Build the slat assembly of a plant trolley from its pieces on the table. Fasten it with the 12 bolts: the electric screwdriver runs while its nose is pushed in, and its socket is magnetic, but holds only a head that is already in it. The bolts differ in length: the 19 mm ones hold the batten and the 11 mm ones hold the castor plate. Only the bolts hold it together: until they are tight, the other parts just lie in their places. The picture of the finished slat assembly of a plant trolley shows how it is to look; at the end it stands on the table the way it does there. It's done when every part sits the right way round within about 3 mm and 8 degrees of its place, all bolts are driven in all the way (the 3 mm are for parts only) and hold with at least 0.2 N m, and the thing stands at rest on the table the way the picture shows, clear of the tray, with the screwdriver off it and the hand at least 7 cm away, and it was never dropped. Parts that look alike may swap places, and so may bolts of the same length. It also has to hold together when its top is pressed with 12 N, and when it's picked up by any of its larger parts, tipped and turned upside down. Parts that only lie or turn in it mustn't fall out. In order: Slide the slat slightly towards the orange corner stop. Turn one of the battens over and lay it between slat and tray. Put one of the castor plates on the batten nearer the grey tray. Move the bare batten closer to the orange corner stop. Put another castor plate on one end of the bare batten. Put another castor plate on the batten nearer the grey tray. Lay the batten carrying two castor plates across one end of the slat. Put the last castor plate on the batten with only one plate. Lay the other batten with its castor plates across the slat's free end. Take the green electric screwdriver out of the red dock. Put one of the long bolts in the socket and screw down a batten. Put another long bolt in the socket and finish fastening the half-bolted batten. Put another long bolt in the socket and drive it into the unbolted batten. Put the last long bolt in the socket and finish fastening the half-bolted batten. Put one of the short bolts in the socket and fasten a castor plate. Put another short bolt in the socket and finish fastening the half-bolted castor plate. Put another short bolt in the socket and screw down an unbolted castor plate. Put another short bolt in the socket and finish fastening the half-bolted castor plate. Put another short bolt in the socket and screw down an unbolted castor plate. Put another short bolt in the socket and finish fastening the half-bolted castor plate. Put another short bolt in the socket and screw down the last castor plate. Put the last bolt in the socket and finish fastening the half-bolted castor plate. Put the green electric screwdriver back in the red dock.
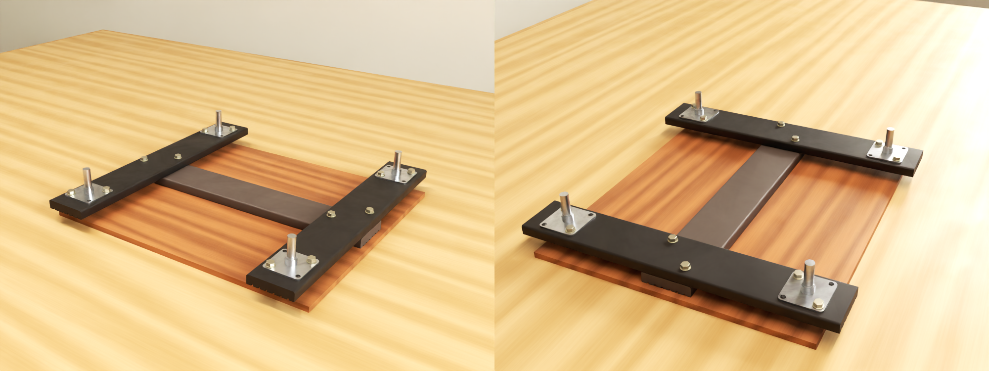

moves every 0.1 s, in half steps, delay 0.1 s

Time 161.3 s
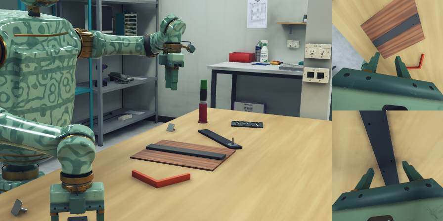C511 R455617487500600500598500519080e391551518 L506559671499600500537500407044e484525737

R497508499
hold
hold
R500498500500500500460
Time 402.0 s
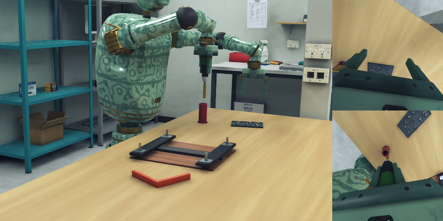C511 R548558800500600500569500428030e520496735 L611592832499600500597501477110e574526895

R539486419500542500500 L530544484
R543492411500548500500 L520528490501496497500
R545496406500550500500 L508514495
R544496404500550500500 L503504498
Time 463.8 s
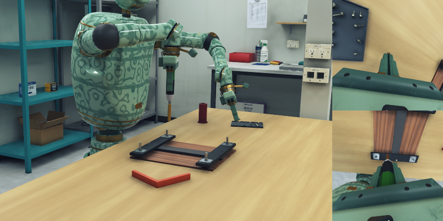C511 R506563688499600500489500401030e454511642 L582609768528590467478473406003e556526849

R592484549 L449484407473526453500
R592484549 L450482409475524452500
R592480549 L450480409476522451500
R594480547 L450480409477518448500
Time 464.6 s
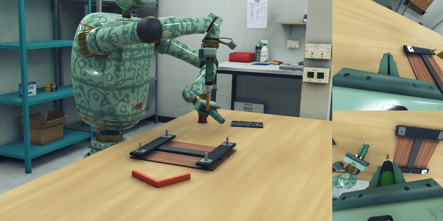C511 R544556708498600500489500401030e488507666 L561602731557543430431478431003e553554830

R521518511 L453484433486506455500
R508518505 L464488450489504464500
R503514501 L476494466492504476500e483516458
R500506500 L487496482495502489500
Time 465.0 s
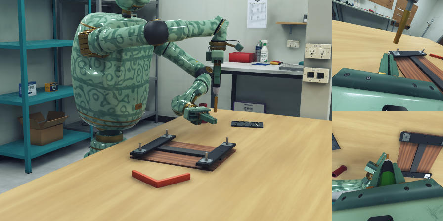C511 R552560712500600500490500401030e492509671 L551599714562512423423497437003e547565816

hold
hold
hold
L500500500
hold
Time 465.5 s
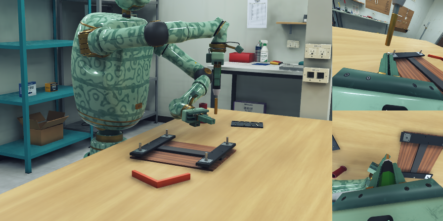C511 R552561712500600500490500401030e492510671 L550598712562508422422499438003e546565813

hold
R498498501
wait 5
L498498501499500498500
hold
hold
hold
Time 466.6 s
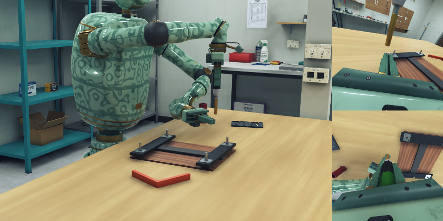C511 R552561712500600500490500401030e492510671 L550598711562507422422500438003e546566813

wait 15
R497498499
R490504499
R481512500501502502500
R484514501
R493510500
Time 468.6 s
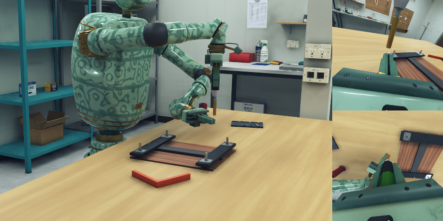C511 R550562712500600500489500401030e491511670 L550598711562507422422500438003e546566813

R500506500
R500504500
R498502501
R498502501
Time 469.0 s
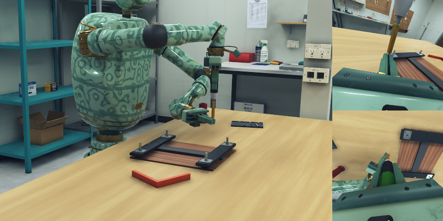C511 R550565712499600500489500401030e491512669 L550598711562507422422500438003e546566813

R498506501
R498510501
R498510501
R498512501
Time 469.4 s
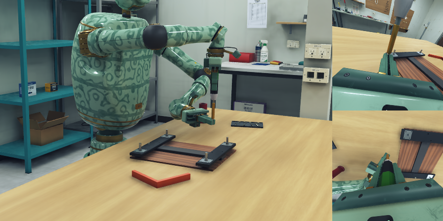C511 R549566712499600500489500401030e491513669 L550599712562508422422500438003e546566813

R498512501 L500492500499500498500
R498510501
hold
hold
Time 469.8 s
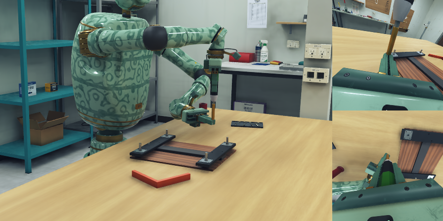C511 R550567712499600500489500401030e491513669 L550599712562508422422500438003e546565813

hold
hold
hold
hold
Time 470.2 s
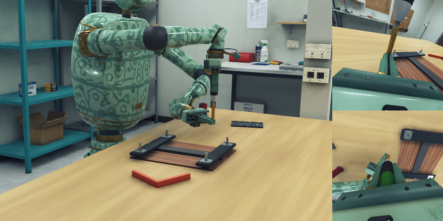C511 R550567712500600500489500401030e491513669 L550599712562508422422500438004e546565813

R498502501
R498498501
R497496499
R497494499
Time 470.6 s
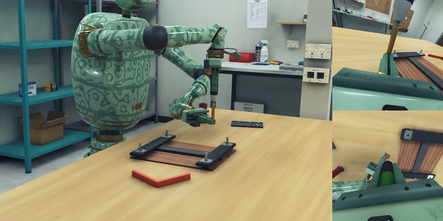C511 R550566712499600500489500401030e491513669 L550599712562508422422500438003e546565813

hold
R500498500
L498500501
hold
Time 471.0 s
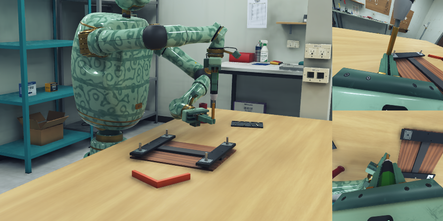C511 R549566712499600500489500401030e491513669 L550598711562507422422500438003e546565813

hold
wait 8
R498498501
hold
hold
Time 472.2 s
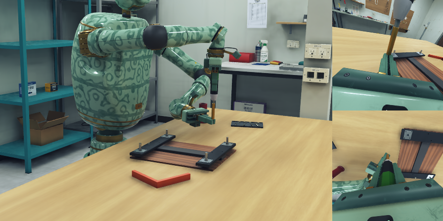C511 R549566712499600500489500401030e491513669 L550598711562507422422500438003e546565813

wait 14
L498498501500500500514
L498498501500500500513
hold
hold
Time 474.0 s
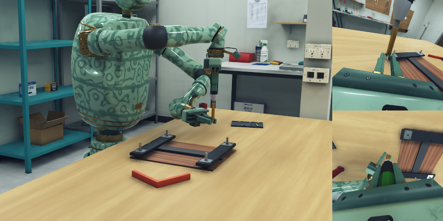C511 R549566712499600500489500401030e491513669 L550598711562507422422500438016e546565813

hold
R500494500
R497492499
R497484499 L498500501
R498478501 L497500502500500500494
R496470500 L494498509
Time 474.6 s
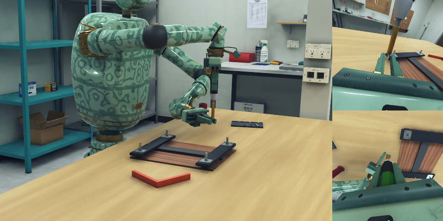C511 R549565712499600500489500401030e491512669 L550598712562507422422500438016e546566813

R492466498 L492496517499500503500
R475468490 L496498528496500517500
R454476479 L507502538495498534500
R432490467 L524506549492494555500
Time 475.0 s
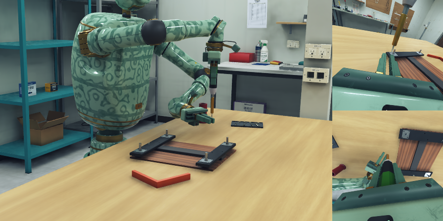C511 R547559711500600500489500401030e489508668 L549598715562510422422495438010e546566817

R417500455e437506433 L543508558488490571500
R410504450 L554512563487484584500e522452580
R406504448 L558512565489480587500
R404500449 L558508565492474588500
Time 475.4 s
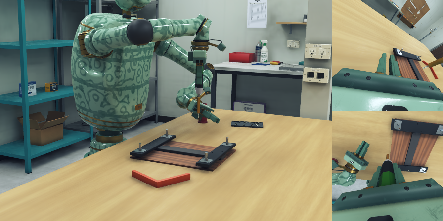C511 R534558704500600500489500401030e477508655 L555600725558529424434462435010e550560832

R404502449 L558514570494468589500
R409500449 L560512569497460585500
R409500449 L560512569500454583500e513432536
R415506454 L557510568505450579500
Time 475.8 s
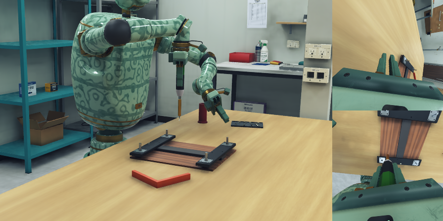C511 R515559693500600500489500401030e458508644 L567603738545558432484431430010e553548845

R424514462 L557510568508446577500
R445526473 L558510570512442572500
R467534485 L558510570517440568500
R484542493 L556510571522436564500
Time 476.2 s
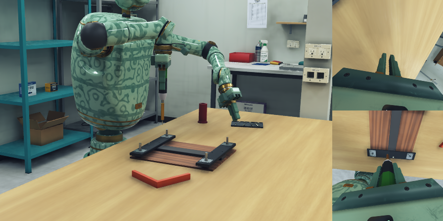C511 R498562684500600500489500401030e441512639 L581605754525583450555445437010e555535849

R492548498500500500500 L554510570525432562500
R496546500 L552508571531430556500
R498540501 L552508571535430551500
R498530501 L546508566537434543500
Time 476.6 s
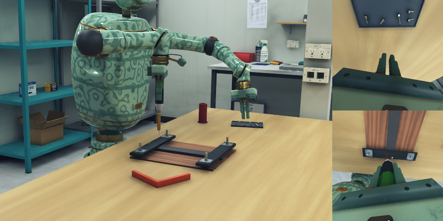C511 R496571683500600500489500401030e439517638 L592606766507595468592482464010e557530844

R498520501 L542512559537440536500
R498508501 L532518546530454526500
L520522532521470515500
R498498501 L510524520514486508500
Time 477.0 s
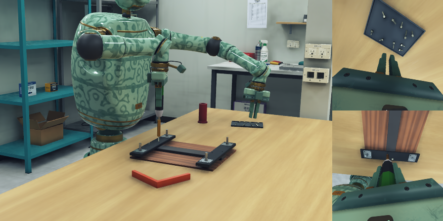C511 R496577683500600500489500401030e439520638 L602609779485599491598516513010e560530831

L503518508507494503500
L498512501
hold
hold
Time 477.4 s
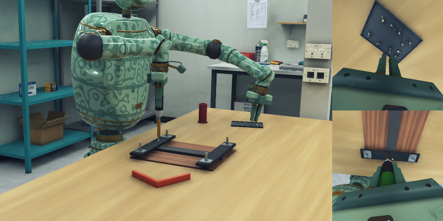C511 R496577683500600500489500401030e439520638 L603613782482598496596519521010e559533826

L498498501
hold
hold
hold
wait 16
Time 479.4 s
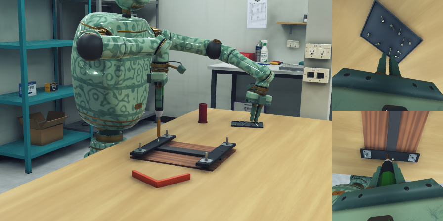C511 R496577683500600500489500401030e439520638 L603613782482598496596518521010e559533826

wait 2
R500498500
R502500499
R502502499
R502504499
hold
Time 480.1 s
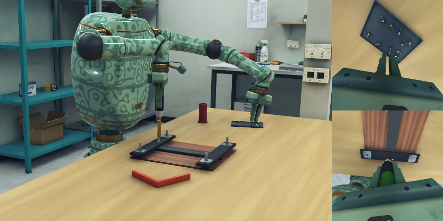C511 R496578683500600500489500401030e439520638 L603613782482598496596518521010e559533826

R501502502
R499504503
R498506501
R498506501
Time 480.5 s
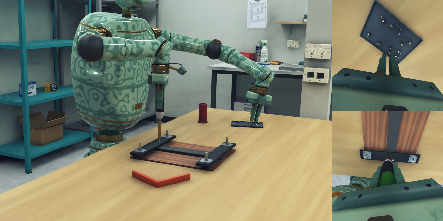C511 R496579683500600500489500401030e440521638 L603613782482598496596518521010e559533826

R499506498
R500504500
hold
R498500501
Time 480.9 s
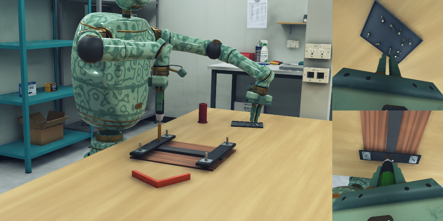C511 R496581683500600501489500401030e439522638 L603613782482598496596518521010e559533826

R498502501
R498504501
R498502501
R498502501
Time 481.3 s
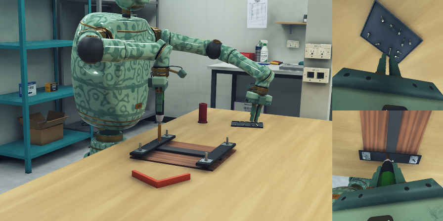C511 R496582683500600500489500401030e439522638 L603613782482598496596518521010e559533826

R498498501
hold
hold
hold
hold
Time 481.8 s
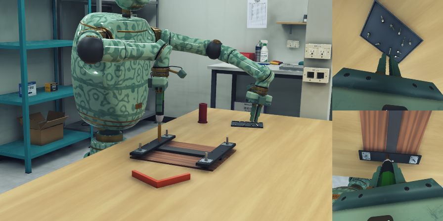C511 R496582683500600500489500401030e439522638 L603613782482598496596518521010e559533826

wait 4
R498502501
R498504501
R498506501
R498506501
R497506499
hold
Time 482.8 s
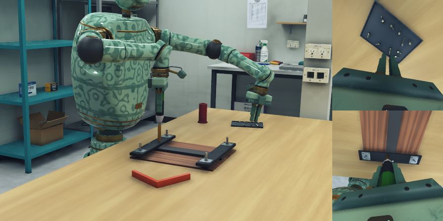C511 R496582683500600500489500401030e439522638 L603613782482598496596518521010e559533826

R498506501
hold
hold
R497506499
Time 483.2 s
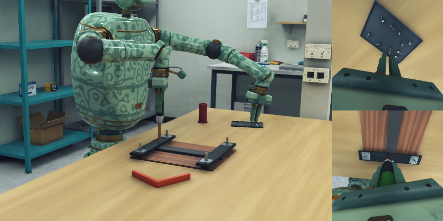C511 R496583683500600500489500401030e439523638 L603613782482598496596518521010e559533826

hold
hold
R498506501
hold
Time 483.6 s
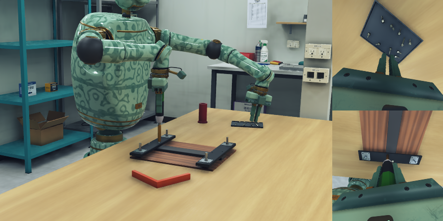C511 R496583683500600500489500401030e439523638 L603613782482598496596518521010e559533826

hold
R498506501
hold
hold
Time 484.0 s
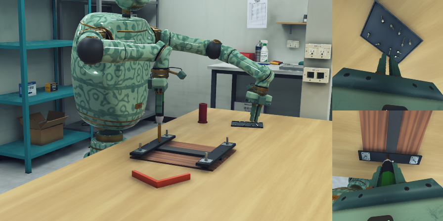C511 R496583683500600500489500401030e439523638 L603613782482598496596518521010e559533826

R497506499
hold
R498506501
hold
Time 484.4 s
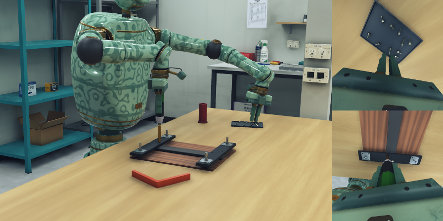C511 R496583683500600500489500401030e439523638 L603613782482598496596518521010e559533826

R498506501
hold
R497506499
hold
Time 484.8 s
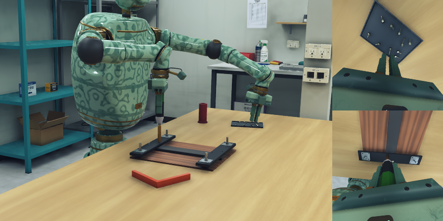C511 R496583683500600500489500401030e439523638 L603613782482598496596518521010e559533826

hold
R498506501
hold
hold
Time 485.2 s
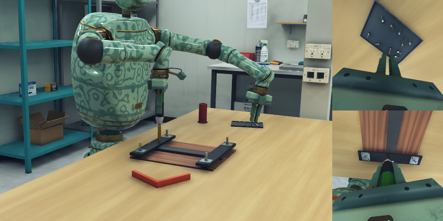C511 R496584683500600500489500401030e439523638 L603613782482598496596518521010e559533826

R500506500
hold
R497506499
R497506499
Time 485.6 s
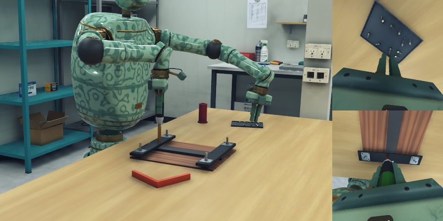C511 R496584683500600500489500401030e440523638 L603613782482598496596518521010e559533826

hold
R498506501
hold
R498506501
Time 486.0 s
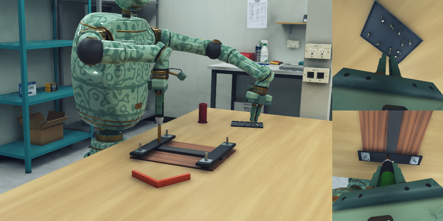C511 R496584683500600500489500401030e439523638 L603613782482598496596518521010e559533826

hold
hold
R497508499
hold
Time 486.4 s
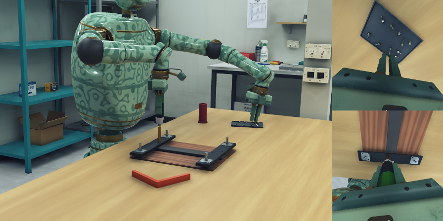C511 R496584683500600500489500401030e440523638 L603613782482598496596518521010e559533826

hold
hold
hold
hold
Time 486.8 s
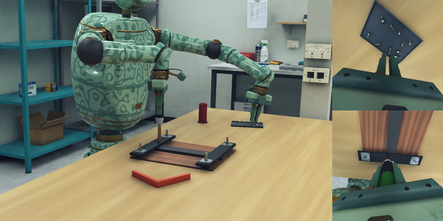C511 R496584683500600500489500401030e439524638 L603613782482598496596518521010e559533827

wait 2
Re500514500
hold
R498504501
R500500500
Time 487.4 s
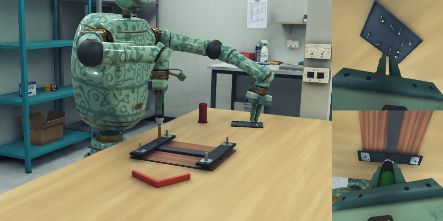C511 R496584683500600500489500401030e439525638 L603613782482598496596518521010e560534827

R500496500
R497488499
R497484499
R498484501
